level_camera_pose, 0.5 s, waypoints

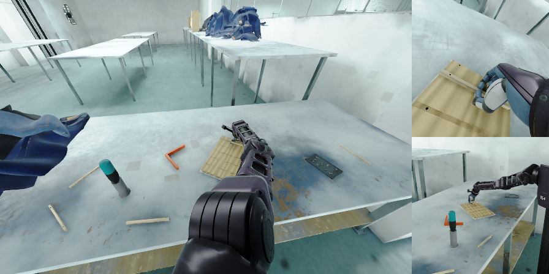R 167 589 669, -21 98 0, 50 11 86, 0, tips 15 29 91, 16 44 91, 6 38 55, -8 35 49, -18 34 45. Base. Head -70 39. Camera 606, 0 63 78, 100 0 0
R542647417479598500550511586000t500500500i500500500m500500500r500500500l500500500 B500500500 E500500

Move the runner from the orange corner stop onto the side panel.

R542647418478598501547510587000t501504498i500497498l500499500
